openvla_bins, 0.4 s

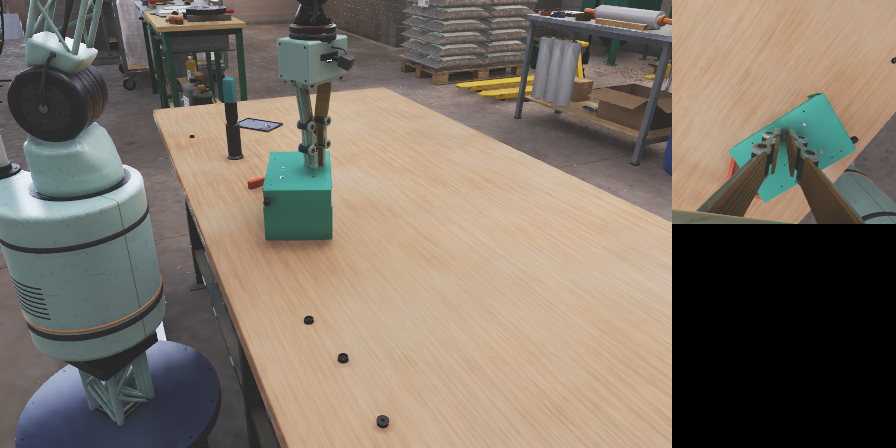R -45 -144 1114, 0 88 47, -62 37 -70, 13. Base. Camera 538, 0 -89 -46

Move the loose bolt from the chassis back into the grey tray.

128 132 130 128 128 128 20 128 128 128
